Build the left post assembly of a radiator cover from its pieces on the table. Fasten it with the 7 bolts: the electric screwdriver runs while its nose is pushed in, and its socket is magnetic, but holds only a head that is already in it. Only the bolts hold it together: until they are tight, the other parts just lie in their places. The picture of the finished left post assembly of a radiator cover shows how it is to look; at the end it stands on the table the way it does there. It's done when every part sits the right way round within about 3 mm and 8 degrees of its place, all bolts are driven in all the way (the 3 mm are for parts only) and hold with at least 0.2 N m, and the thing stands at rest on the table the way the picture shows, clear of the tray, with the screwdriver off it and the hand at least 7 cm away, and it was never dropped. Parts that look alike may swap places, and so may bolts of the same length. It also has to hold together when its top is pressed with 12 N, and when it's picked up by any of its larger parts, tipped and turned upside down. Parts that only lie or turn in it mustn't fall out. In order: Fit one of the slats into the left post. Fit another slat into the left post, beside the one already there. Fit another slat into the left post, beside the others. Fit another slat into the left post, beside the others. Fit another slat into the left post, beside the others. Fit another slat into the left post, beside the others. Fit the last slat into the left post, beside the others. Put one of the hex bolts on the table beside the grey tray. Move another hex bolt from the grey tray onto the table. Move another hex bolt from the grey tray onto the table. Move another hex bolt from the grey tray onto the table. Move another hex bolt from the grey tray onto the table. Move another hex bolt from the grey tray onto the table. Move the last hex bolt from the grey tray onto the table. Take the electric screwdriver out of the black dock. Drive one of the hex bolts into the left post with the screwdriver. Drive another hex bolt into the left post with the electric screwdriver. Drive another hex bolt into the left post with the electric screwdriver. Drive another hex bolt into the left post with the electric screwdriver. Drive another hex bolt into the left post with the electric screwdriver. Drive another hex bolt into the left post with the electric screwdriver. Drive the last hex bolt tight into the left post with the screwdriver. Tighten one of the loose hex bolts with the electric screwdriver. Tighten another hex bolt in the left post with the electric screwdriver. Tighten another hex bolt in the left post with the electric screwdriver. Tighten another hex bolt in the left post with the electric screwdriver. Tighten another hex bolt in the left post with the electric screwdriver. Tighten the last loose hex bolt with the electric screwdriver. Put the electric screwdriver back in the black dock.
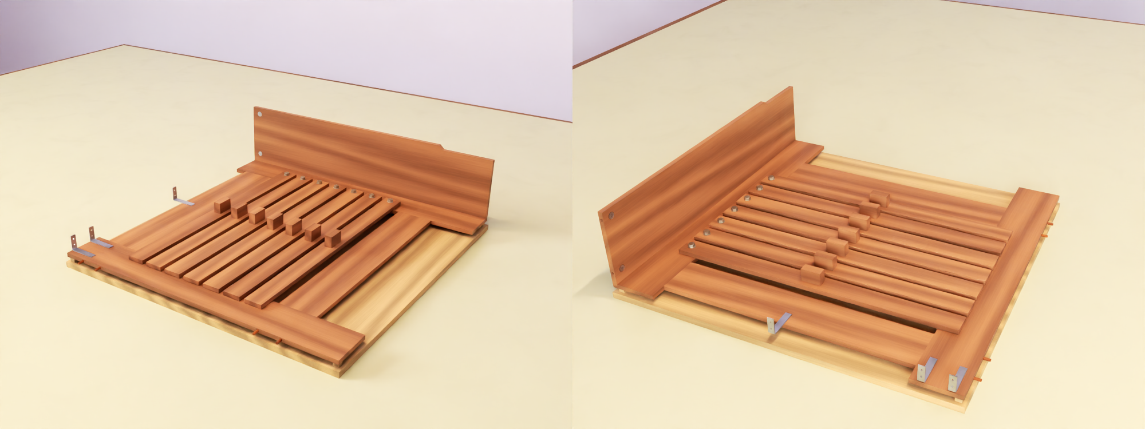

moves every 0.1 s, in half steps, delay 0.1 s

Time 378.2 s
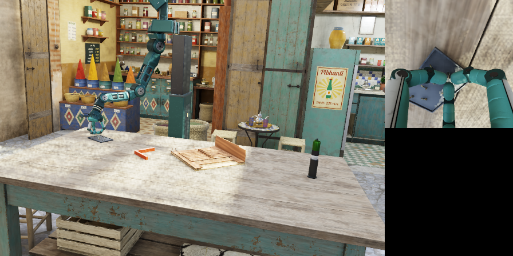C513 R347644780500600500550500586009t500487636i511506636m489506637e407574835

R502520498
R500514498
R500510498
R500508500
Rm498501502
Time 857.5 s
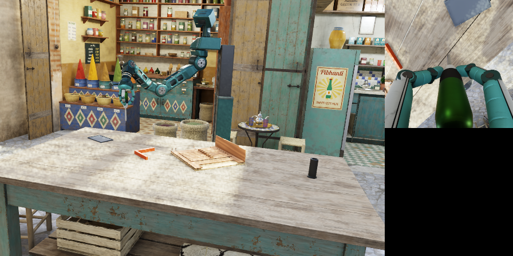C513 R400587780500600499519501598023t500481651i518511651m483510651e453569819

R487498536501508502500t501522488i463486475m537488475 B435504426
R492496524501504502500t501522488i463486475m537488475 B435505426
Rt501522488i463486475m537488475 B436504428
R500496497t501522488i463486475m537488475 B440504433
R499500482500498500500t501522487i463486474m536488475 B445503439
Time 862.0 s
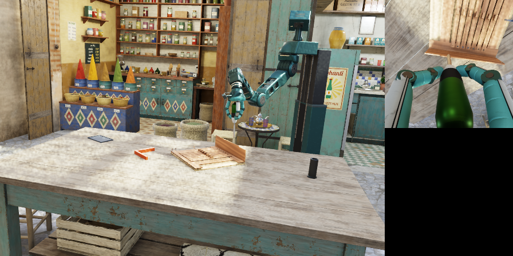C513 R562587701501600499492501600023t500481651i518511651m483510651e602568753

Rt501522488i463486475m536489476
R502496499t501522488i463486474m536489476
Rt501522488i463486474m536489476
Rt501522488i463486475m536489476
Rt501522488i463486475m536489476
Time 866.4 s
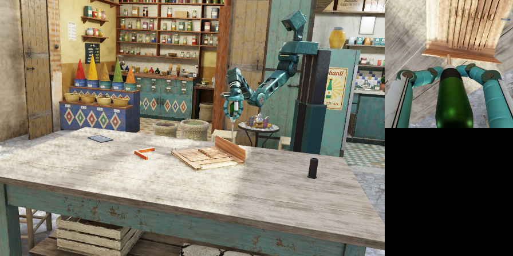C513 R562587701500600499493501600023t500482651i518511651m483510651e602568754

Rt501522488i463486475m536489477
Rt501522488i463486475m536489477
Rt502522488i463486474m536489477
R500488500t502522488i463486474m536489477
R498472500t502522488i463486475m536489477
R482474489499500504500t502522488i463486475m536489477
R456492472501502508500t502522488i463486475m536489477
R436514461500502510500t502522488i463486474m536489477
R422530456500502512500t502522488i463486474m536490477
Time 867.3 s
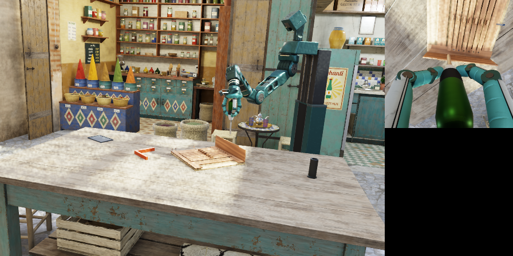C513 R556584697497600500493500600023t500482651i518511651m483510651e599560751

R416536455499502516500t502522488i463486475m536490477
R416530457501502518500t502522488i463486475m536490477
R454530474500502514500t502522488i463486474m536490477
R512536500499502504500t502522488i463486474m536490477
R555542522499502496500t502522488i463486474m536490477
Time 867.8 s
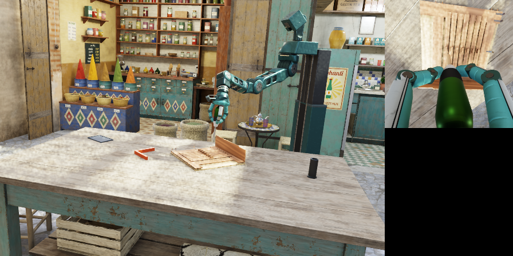C513 R539594688486599501496498600023t500482651i518511651m483510651e596552748

R574532539500502490500t502522488i463486474m536490477
R577526546502502488500t502522488i463486474m536490477
R571526545502502488500t502522488i463486474m536490477
R559532535502500490500t502522488i463486474m536490477
R541540523503500492500t502522488i463486474m536490477
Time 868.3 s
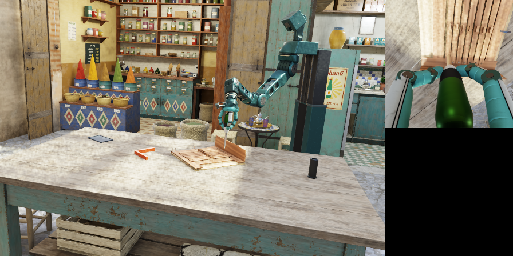C513 R557603698495600501497499600023t500482651i518511651m483510651e606574755

R524540512t502522488i463486474m536490477
R511532506t502522488i463486474m536490477
R502518502t502522488i463486474m536490477
Rt502522488i463486474m536490477
Rt502522488i463486474m536490477
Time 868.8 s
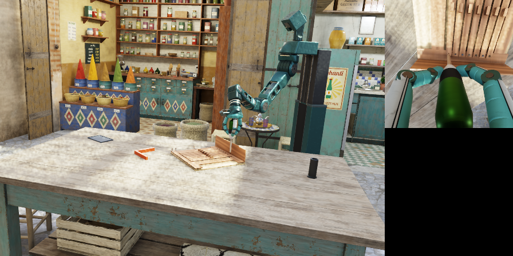C513 R562611701497600503497497600023t500482651i518511651m483510651e609578757

Rt502522488i463486474m536490477
Rt502522488i463486474m536490477
Rt502522488i463486474m536490477
Rt502522488i463486474m536490477
Rt502522488i463486474m536490477
Rt502522488i463486474m536490477
Rt502522488i463486474m536490477
Rt502522488i463486474m536490477
Rt502522488i463486474m536490477
Rt502522488i463485474m536490477
Rt502522488i463485474m536490477
Rt502522488i463486474m536490477
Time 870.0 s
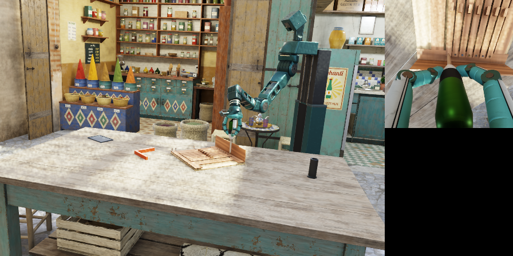C513 R562611701497600503497497600023t500482651i518511651m483510651e609578757

Rt502522488i463486474m536490477
Rt502522488i463486474m536490477
Rt502522488i463485474m536490477
Rt502522488i463485474m536490477
Rt502522488i463485474m536490477
Rt502522488i463486474m535490477
Rt502522488i463486474m535490477
Rt502522488i463485474m535490478
Rt502522488i463485474m535490478
Rt502522488i463485474m535490478
Rt502522488i463485474m535490478
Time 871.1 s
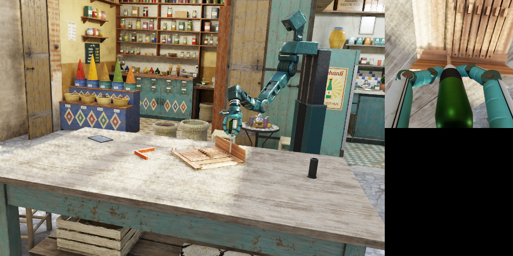C513 R562611701497600503497497600023t500482651i518511651m483510651e609578757

Rt502522488i463485474m535490478
R502500502498500502500t502522488i463485474m535490478
R503504505t502522488i463485474m535490478
R503506507498500502500t502522488i463485474m535490478
R501506504t502522488i463485474m535490478
R502504502t502522488i463485474m535490478
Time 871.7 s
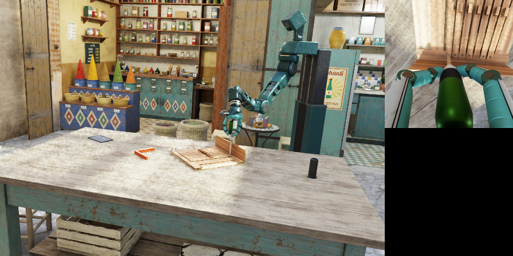C513 R562613702496600501497499600023t500482651i518511651m483510651e610579758

R502500500t502522488i463485474m535490478
R502500500t502522488i463485474m535490478
Rt502522488i463485474m535490478
Rt502522488i463485474m535490478
R500498500t502522488i463485474m535490478
Rt502522488i463485474m535490478
Rt502522488i463485474m535490478
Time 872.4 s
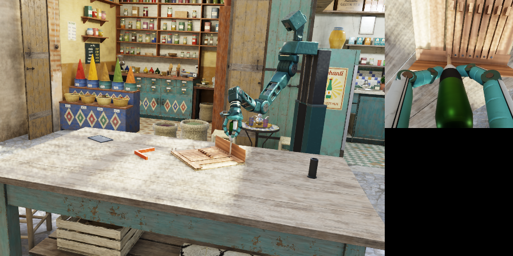C513 R562614701496600501497499600023t500482651i518511651m483510651e610580759

R502498500t502522488i463485474m535490478
Rt502522488i463485474m535490478
Rt502522488i463485474m535490478
Rt502522488i463485474m535490478
Rt502522488i463485474m535490478
Rt502522488i463485474m535490478
Rt502522488i463485474m535490478
Rt502522488i463485474m535490478
Rt502522488i463485474m535490478
Rt502522488i463485474m535490478
Rt502522488i463485474m535490478
Rt502522488i463485474m535490478
Rt502522488i463485474m535491478
Rt502522488i463485474m535491478
Rt502522488i463485474m535491478
Rt502522488i463485474m535491478
Rt502522488i463485474m535491478
Rt502522488i463485474m535491478
R500498500t502522488i463485474m535491478
R500498498t502522488i463485474m535491478
Rt502522488i463485474m535491478
R502498500t502522488i463485474m535491478
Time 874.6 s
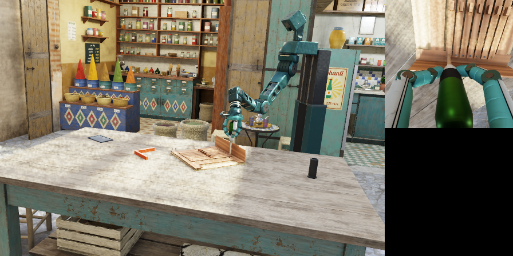C513 R562614701496600501497499600023t500482651i518511651m483510651e610580759

R502500500t502522488i463485474m535491478
R500502500t502522488i463485474m535491478
R500504500t502522488i463485474m535491478
R500504502t502522488i463485474m535491478
Rt502522488i463485474m535491478
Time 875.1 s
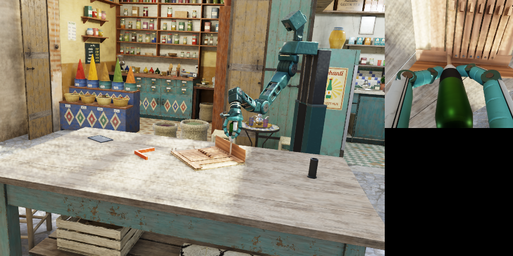C513 R562615701496600501497499600023t500482651i518511651m483510651e611580759

Rt502522488i463485474m535491478
Rt502522488i463485474m535491478
Rt502522488i463485474m535491478
Rt502522488i463485474m535491478
Rt502522488i463485474m535491478
Rt502522488i463485474m535491478
Rt502522488i463485474m535491478
Rt502522488i463485474m535491478
Rt502522488i463485474m535491478
Rt502522488i463485474m535491478
Rt502522488i463485474m535491478
Rt502522488i463485474m535491478
Rt502522488i463485474m535491478
Rt502522488i463485474m535491479
Rt502522488i463485474m535491479
Rt502522488i463485474m535491479
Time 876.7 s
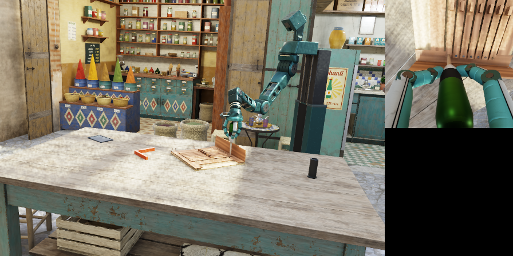C513 R562615701496600501497499600023t500482651i518511651m483510651e611581759

Rt502522488i463485474m535491478
Rt502522488i463485474m535491479
Rt502522488i463485474m535491479
Rt502522488i463485474m535491479
Rt502522488i463485474m535491479
R500500500t502522488i463485474m535491479
Rt502522488i463485474m535491479
R502500502t502522488i463485474m535491479
Rt502522488i463485474m535491479
Rt502522488i463485474m535491479
Rt502522488i463485474m535491479
Rt502522488i463485474m535491479
Rt502522488i463485474m535491479
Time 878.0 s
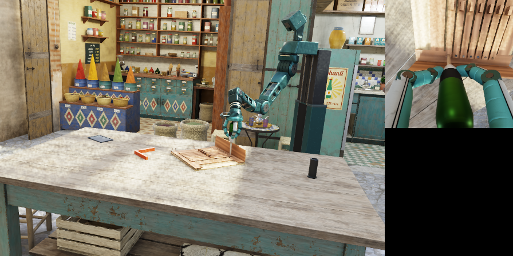C513 R562615701496600501497499600023t500482651i518511651m483510651e611581759

Rt502522488i463485474m535491479
Rt502522488i463485474m535491479
Rt502522488i463485474m535491479
Rt502522488i463485474m535491479
Rt502522488i463485474m535491479
Rt502522488i463485474m535491479
Rt502522488i463485474m535491479
Rt502522488i463485474m535491479
Rt502522488i463485474m535491479
Rt502522488i463485474m535491479
Rt502522488i463485474m535491479
Rt502522488i463485474m535491479
Rt502522488i463485474m535491479
Rt502522488i463485474m535491479
Rt502522488i463485474m535491479
Rt502522488i463485474m535491479
R500502500t502522488i463485474m535491479
R500504500t502522488i463485474m535491479
R500508500t502522488i463485474m535491479
R500512500t502522488i463485474m535491479
R500514500t502522488i463485474m535491479
R502514500t502522488i463485474m535491479
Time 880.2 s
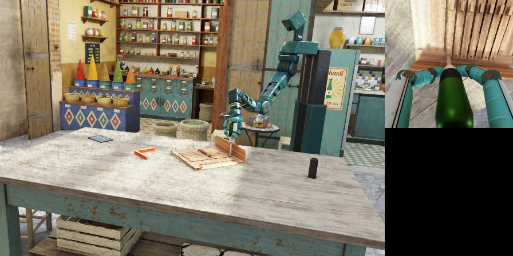C513 R562616701496600501497499600023t500482651i518511651m483510651e611581759

Rt502522488i463485474m535492479
R500512502t502522488i463485474m535492479
R500514502t502522488i463485474m535492479
R500514500t502522488i463485474m535492479
Rt502522488i463485474m535492479
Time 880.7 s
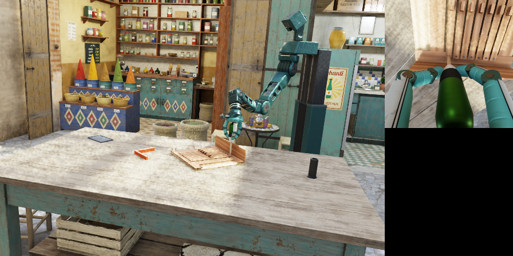C513 R562616701495600501497499600023t500482651i518511651m483510650e611581759

R500514500t502522488i463485474m535492479
Rt502522488i463485474m535492479
Rt502522488i463485474m535492479
Rt502522488i463485474m535492479
R502514500t502522488i463485474m535492479
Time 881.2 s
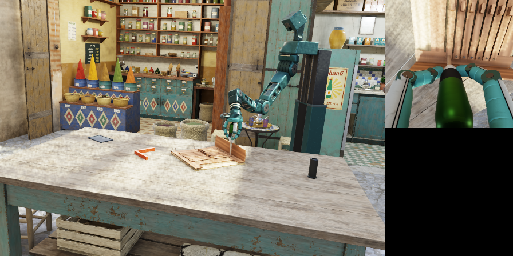C513 R562616701495600501497499600023t500482651i518511651m483510650e611581759

Rt502522488i463485474m535492479
Rt502522488i463485474m535492479
R500514502t502522487i463485474m535492479
Rt502522487i463485474m535492479
Rt502522487i463485474m535492479
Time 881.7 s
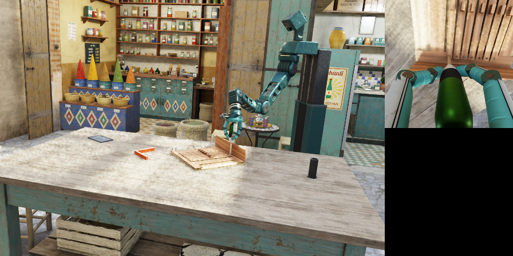C513 R562617701495600501497499600023t500482651i518511651m483510650e611581759

Rt502521488i463485474m535492479
R500514500t502521488i463485474m535492479
Rt502521488i463485474m535492479
Rt502522488i463485474m535492479
Rt502522488i463485474m535492479
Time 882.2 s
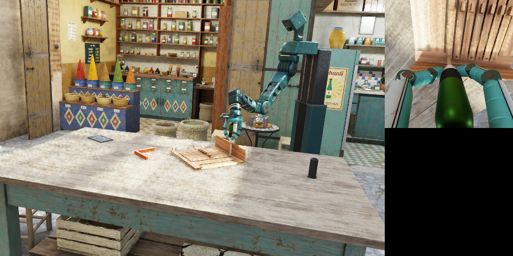C513 R562617701495600501497499600023t500482651i518511651m483510650e611581759

R500514502t502522488i463485474m535492479
Rt502522488i463485474m535492479
Rt502521488i463485474m535492479
Rt502521488i463485474m535492479
R500514500t502522488i463485474m535492479
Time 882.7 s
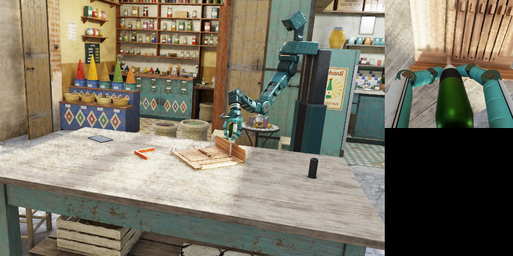C513 R562617701495600501497499600023t500482651i518511651m483510650e611581759

Rt502522488i463485474m535492480
Rt502521488i463485474m535492480
Rt502521488i463485474m535492480
Rt502522488i463485474m535492480
Rt502522488i463485474m535492480
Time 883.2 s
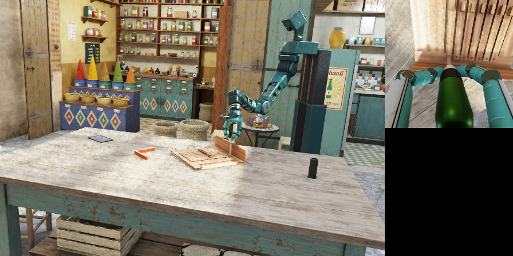C513 R562617701495600501497499600023t500482651i518511651m483510650e611581759

Rt502521488i463485474m535492480
R502512500t502521488i463485474m535492480
Rt502521488i463485474m535492480
R502512500t502522488i463485474m534492480
Rt502522488i463485474m534492480
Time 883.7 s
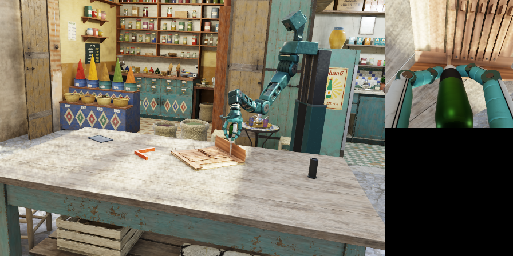C513 R562617701496600501497499600023t500482651i518511651m483510650e611581759

Rt502521488i463485474m535492480
Rt502521488i463485474m535492480
R500512500t502521488i463485474m534492480
Rt502521488i463485474m534492480
Rt502521488i464486475m535492480
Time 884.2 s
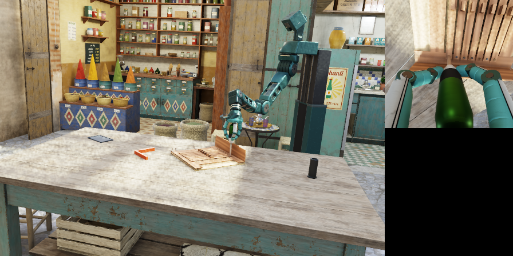C513 R562617701495600501496499600023t500482651i518511651m483510650e611581759

Rt502522488i463485475m535492480
Rt502522488i463485474m534492480
Rt502521488i463485474m534492480
Rt502521488i463485475m534492480
Rt502522488i463485474m534492480
Rt502522488i463485474m534492480
Rt502521488i463485474m534492480
Rt502521488i463485474m534492480
Rt502521488i463485474m534492480
Rt502522488i463485474m534492480
Rt502522488i463485474m534493480
Rt502521488i463485474m534493480
Rt502521488i463485474m534493480
Rt502521488i463485474m534493480
Rt502521488i463485474m534493480
Rt502521488i463485474m534493480
Rt502521488i463485474m534493480
Rt502521488i463485474m534493480
Rt502521488i463485474m534493480
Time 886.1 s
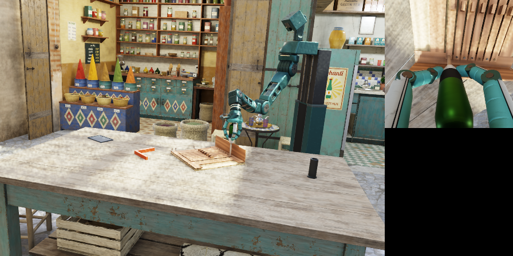C513 R562617701495600501497499600023t500482651i518511651m483510650e611581759

Rt502521488i463485474m534493480
Rt502521488i463485474m534493480
Rt502521488i463485474m534493480
Rt502521488i463485474m534493480
Rt502521488i463485474m534493480
Rt502521488i463485474m534493480
Rt502521488i463485474m534493480
R502506500t502521488i463485474m534493480
R502496500t502521488i463485474m534493480
R500492500500498498500t502521488i463485474m534493480
R498496500500494500500t502521488i463485474m534493480
R500496500500492500500t502522488i463485474m534493480
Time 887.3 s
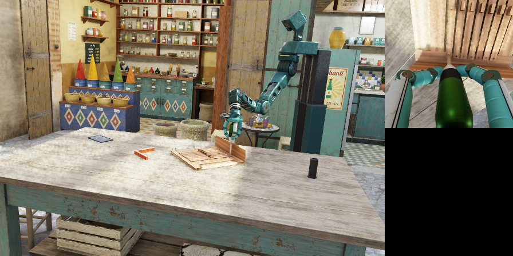C513 R562616701496600501496499600023t500481651i518511651m483510650e611581759

R502492502t502522488i463485474m534493480
R502490500t502521488i463485474m534493480
R500486500t502521488i463485473m535493480
R500486500t502521488i463485473m534493480
Rt502521488i463485473m534493480
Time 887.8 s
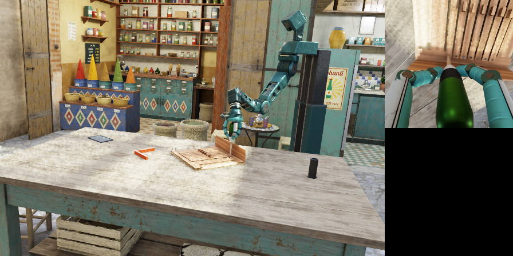C513 R562615701496600501493498600023t500481651i518511651m483510651e610580759

Rt502521488i463485474m534493480
Rt502521488i463485473m534493480
Rt502521488i463485473m534493480
Rt502521488i463485473m534493480
Rt502521488i463485473m534493480
Rt502521488i463485473m534493480
Rt502521488i463485473m534493480
Rt502521488i463485473m534493480
Rt502521488i463485473m534493480
Rt502521488i463485473m534493480
Rt502521488i463485473m534493480
Rt502521488i463485473m534493480
Rt502521488i463485473m534493480
Rt502521488i463485473m534493480
Rt502521488i463485473m534493480
Rt502521488i463485473m534493480
Rt502521488i463485473m534493480
Rt502521488i463485473m534493480
Rt502521488i463485473m534493480
Rt502521488i463485473m534493480
Rt502521488i463485473m534493480
Rt502521488i463485473m534493480
Rt502521488i463485473m534493480
Rt502521488i463485473m534493480
Rt502521488i463485473m534493480
Rt502521488i463485473m534493480
Rt502521488i463485473m534493480
Rt502521488i463485473m534493480
Rt502521488i463485473m534493480
Rt502521488i463485473m534493480
R497494506500502500500t502521488i463485473m534493480
R494492511t502521488i463485473m534493480
R491492519498504502500t502521488i463485473m534493480
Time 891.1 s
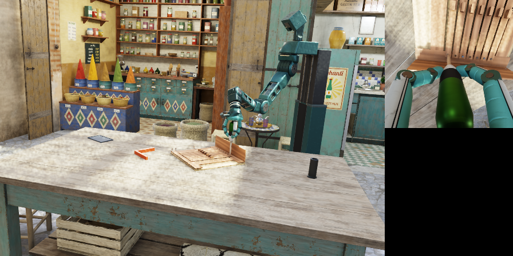C513 R562614702496600501494498600023t500481651i518511651m483510651e610580759

R490496521498504502500t502521488i463485473m534493480
R493500519500504500500t502521488i463485473m534493480
R495502515500504500500t502521488i463485473m534493480
Rt502521488i463484473m534493480
Rt502521488i463484473m534493480
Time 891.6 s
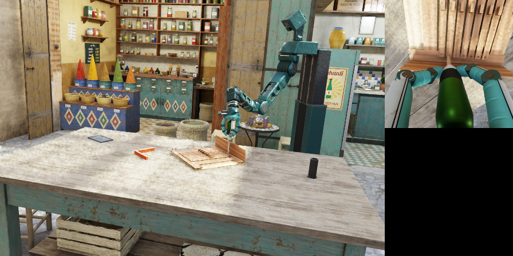C513 R560614706495600500497500600023t500481651i518511651m483510651e610582762

Rt502521488i463485473m534493480
Rt502521488i463485473m534493480
Rt502521488i463485473m534493480
Rt502521488i463484473m534493480
Rt502521488i463484473m534493480
Rt502521488i463485473m534493480
Rt502521488i463485473m534493480
Rt502521488i463485473m534493480
Rt502521488i463484473m534493480
Rt502521488i463484473m534493480
Rt502521488i463484473m534493480
Rt502521488i463485473m534493480
Rt502521488i463485473m534493480
Rt502521488i463484473m534493480
Rt502521488i463484473m534493480
Rt502521488i463484473m534493480
Rt502521488i463485473m534493480
Rt502521488i463485473m534493480
Rt502521488i463484473m534493480
Rt502521488i463484473m534493480
Rt502521488i463484473m534493480
Rt502521488i463484473m534493480
Rt502521488i463484473m534493480
Rt502521488i463484473m534493480
Rt502521488i463484473m534493480
Rt502521488i463484473m534493480
Rt502521488i463484473m534493480
Rt502521488i463484473m534493480
Rt502521488i463484473m534493480
Rt502521488i463484473m534493480
Rt502521488i463484473m534493480
R500500500502500500500t502521488i463484473m534493480
R500504500t502521488i463484473m534493480
R500504498502500498500t502521488i463484473m534493480
R500504500t502521488i463484473m534493480
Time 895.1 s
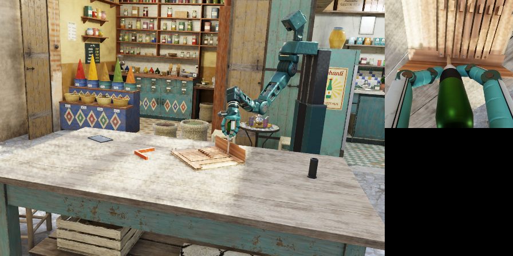C513 R560615706495600501497499600023t500481651i518511651m483510651e610582761

R500504500500500500500t502521488i463484473m534493480
R500506500t502521488i463484473m534493480
R500510500t502521488i463484473m534493480
R500512500t502521488i463484473m534493480
R502514502t502521488i463484473m534493480
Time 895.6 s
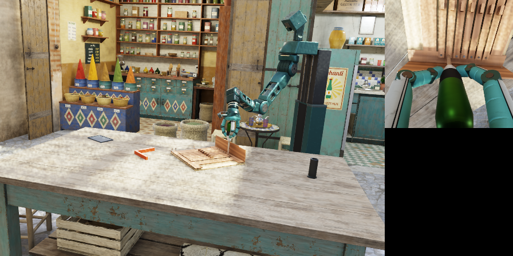C513 R560616706496600501497498600023t500481651i518511651m483510650e610581761

R502514502t502521488i463484473m534493480
R500514502t502521489i463485474m534493481
R500514502t502521488i464485474m534493480
R500512502t502521489i463485474m534493481
Rt502521489i463485474m534493481
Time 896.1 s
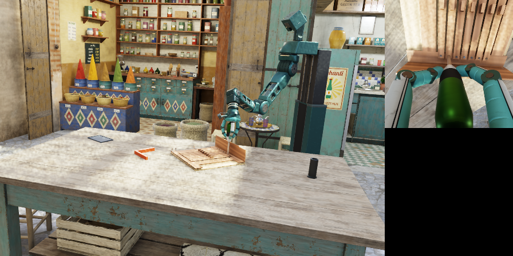C513 R560617706495600501497498600023t500482651i518511651m483510650e610582761

R500512500t502521489i463485474m534493481
Rt502521489i463485474m534493481
Rt502521489i463485474m534493481
Rt502521488i463485473m534493480
R502512502t502521488i463484473m534493480
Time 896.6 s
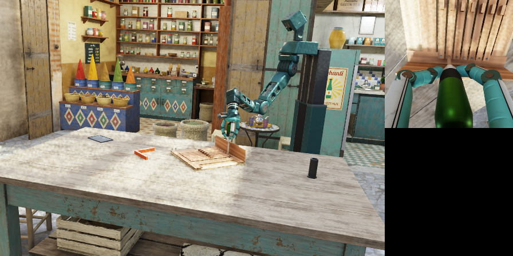C513 R560617706495600501497498600023t500481651i518511651m483510650e610582761

Rt502521489i463485474m534493481
Rt502521488i463485474m534493480
Rt502521489i463485474m534493481
Rt502521489i463485474m534493481
R502512502t502521489i463485474m534493481
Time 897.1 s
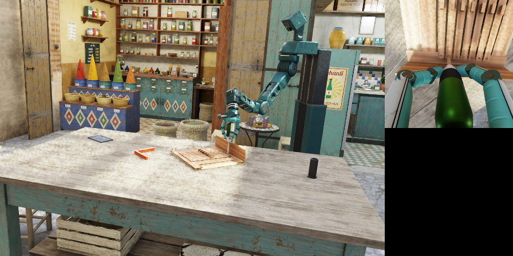C513 R560617706495600501497499600023t500481651i518511651m483510650e610582762

Rt502521489i463485474m534493481
Rt502521489i463485474m534493481
R500510502t502521488i464485474m534493480
Rt502521489i464485475m534493481
Rt502521488i463485474m534493481
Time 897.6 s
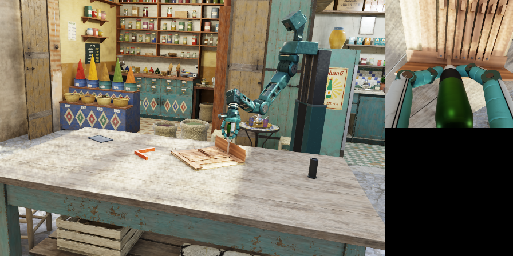C513 R560617706495600501497499600023t500481651i518511651m483510650e610582762

Rt502521489i463485474m534493481
Rt502521489i463485474m534493481
Rt502521488i464485474m534493481
Rt502521488i463485474m534493481
Rt502521488i463485474m534493481
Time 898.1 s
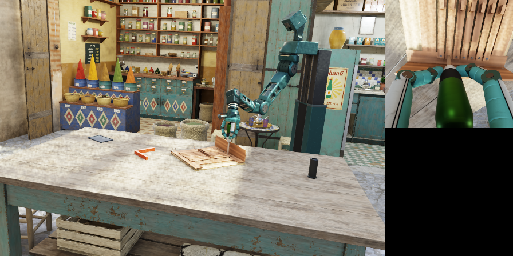C513 R560617706495600501497499600023t500481651i518511651m483510650e610582762

Rt502521489i463485474m534493481
Rt502521488i464485474m534493481
Rt502521488i464485474m534493481
Rt502521489i463485474m534493481
Rt502521489i463485474m534493481
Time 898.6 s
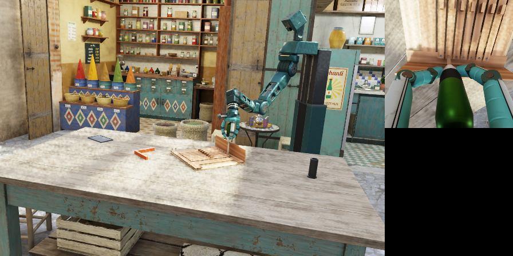C513 R560617706495600501497499600023t500481651i518511651m483510650e610582762

Rt502521488i463485474m534493481
Rt502521488i464485474m534493481
Rt502521488i464485474m534493481
Rt502521489i463485474m534493481
Rt502521489i463485474m534493481
